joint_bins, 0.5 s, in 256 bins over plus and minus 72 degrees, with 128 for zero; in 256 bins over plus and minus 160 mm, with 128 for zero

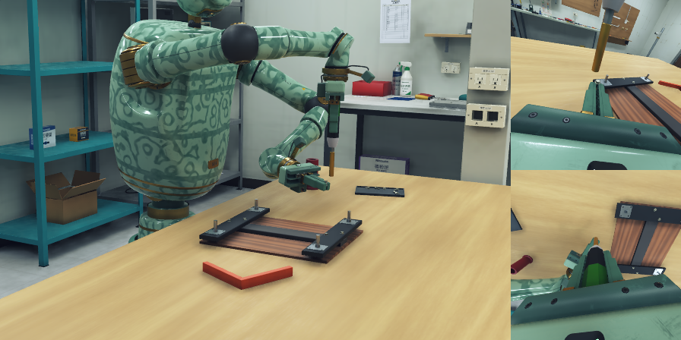R joints 113 13 -97 80 137 -107 80, 530 -35 246, 0 0 -100, 35 -94 0, 30. L joints 75 17 -118 105 -7 -91 -40, 510 -36 89, 90 -42 -13, -42 -91 1, 3. Torso joints 273. Base. Camera 1163 -1779 502, -43 88 -20, 90 44 2

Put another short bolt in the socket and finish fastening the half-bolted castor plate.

127 131 128 136 126 131 132 1 128 128 128 128 128 128 128 4 128 128 128 128
